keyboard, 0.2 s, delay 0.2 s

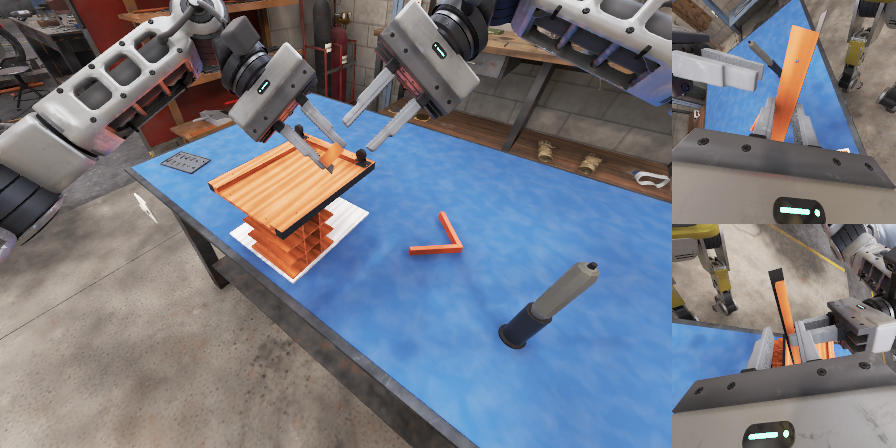R 34 147 309, -70 63 -34, -72 -60 35, 31. L -10 185 324, 72 60 -35, -69 62 -36, 24. Base. Head 0 45. Camera 1284, 0 71 71, 100 0 0

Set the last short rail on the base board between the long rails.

R> d41 f14 s6 i3 l7 z15 L> a10 f6 w5 q2 j4 x24
